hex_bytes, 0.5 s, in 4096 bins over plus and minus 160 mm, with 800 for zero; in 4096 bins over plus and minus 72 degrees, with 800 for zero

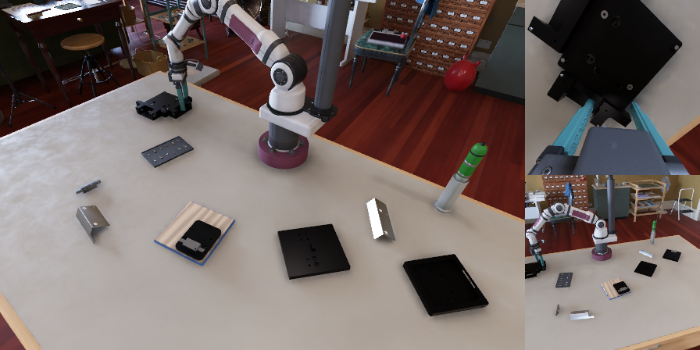R -312 634 1108, 0 100 0, 1 0 100, 64. Camera 652, 1 68 73, 100 -1 0

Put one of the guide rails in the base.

8037FC8028008008007EB
